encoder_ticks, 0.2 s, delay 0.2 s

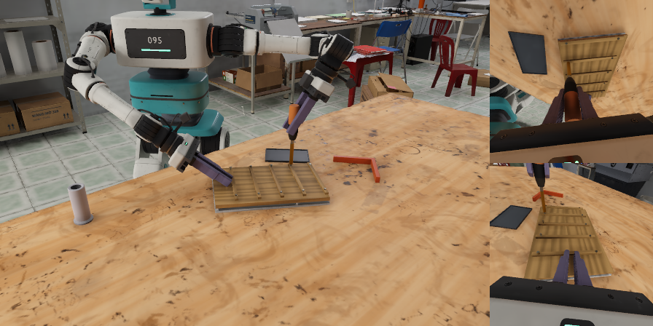R joints 81 -10 -112 56 -33 27 -66, 466 290 40, -4 82 -58, 100 5 0, 12. L joints 110 102 -100 100 -64 91 109, 341 458 157, 16 -47 -87, 95 32 0, 30. Torso joints 286. Base. Camera 1405 475 580, -88 -12 -45, -14 99 0
2972,1934,779,2680,1676,2355,1298,12,3295,3214,908,3183,1322,3078,3285,30,286,0,0,2048

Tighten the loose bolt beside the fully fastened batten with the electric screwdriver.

2965,1921,764,2661,1671,2365,1302,12,3288,3210,901,3180,1320,3068,3280,0,285,0,0,2048
